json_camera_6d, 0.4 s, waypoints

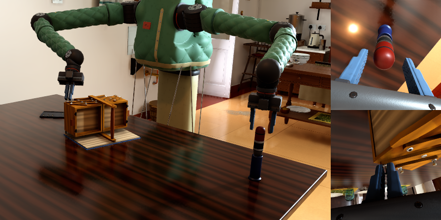R -442 -59 1792, -4 91 -41, 100 5 0, 6. L 348 64 1426, -5 96 27, 92 15 -35, 59. Camera 631, 5 -96 -27
{"right": {"position": [-0.442, -0.059, 1.792], "rotation": [-0.016, 0.409, 0.912, 0.999, 0.045, -0.002], "gripper": 0.006}, "left": {"position": [0.348, 0.064, 1.426], "rotation": [0.377, -0.229, 0.897, 0.925, 0.147, -0.351], "gripper": 0.059}}

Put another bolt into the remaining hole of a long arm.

{"right": {"position": [-0.442, -0.056, 1.794], "rotation": [-0.016, 0.410, 0.912, 0.999, 0.045, -0.003], "gripper": 0.000}, "left": {"position": [0.349, 0.064, 1.426], "rotation": [0.377, -0.229, 0.898, 0.925, 0.147, -0.351], "gripper": 0.059}}
